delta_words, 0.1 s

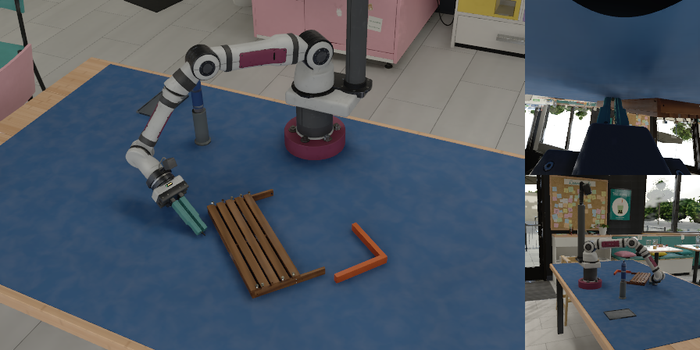R -215 1116 1237, 61 47 -64, 73 0 69, 6. Camera 1130, -3 61 79, 100 6 0

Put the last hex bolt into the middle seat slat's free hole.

R up 4 tipaway 0 close 6
